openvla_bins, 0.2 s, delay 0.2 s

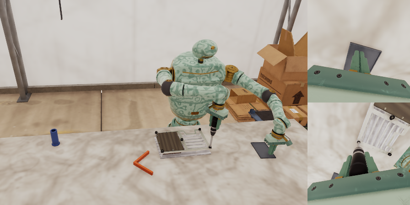R 344 132 1456, -5 87 49, -70 -38 60, 34. L 702 299 1541, -7 87 49, -99 2 -17, 2. Base. Camera 1013, 4 -87 -49

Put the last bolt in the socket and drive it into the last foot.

145 104 126 128 128 128 0 100 119 128 132 79 139 0 128 128 128
